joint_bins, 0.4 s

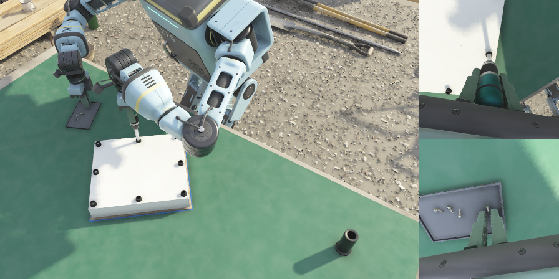R joints 70 49 -70 113 62 -87 -76, 409 -230 783, -2 3 -100, -70 -71 0, 8. L joints 90 31 -67 124 79 -109 47, 379 108 954, 0 -1 -100, -64 -77 1, 31. Torso joints 436. Base. Camera 745 915 1819, -43 -49 -76, -76 65 0

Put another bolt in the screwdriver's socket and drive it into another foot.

126 127 127 126 126 130 126 21 128 128 128 128 128 128 128 0 128 128 128 128
